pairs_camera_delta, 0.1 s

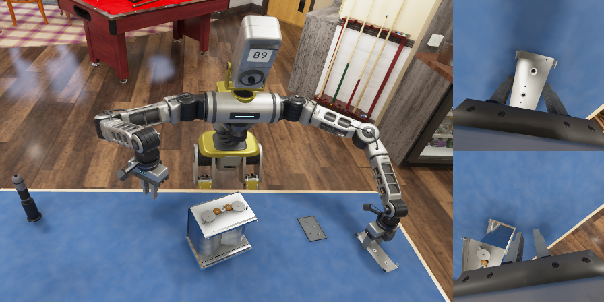R -240 131 966, -10 77 63, -88 -37 31, 22. L 572 364 1215, -11 77 63, 93 -15 34, 60. Base. Camera 1759, 11 -77 -63

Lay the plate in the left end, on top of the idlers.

R: position x=+1 y=+0 z=+0 | L: position x=+0 y=+2 z=+2 grip=-10 | base forward=+0 left=+0 turn_left=+0.0
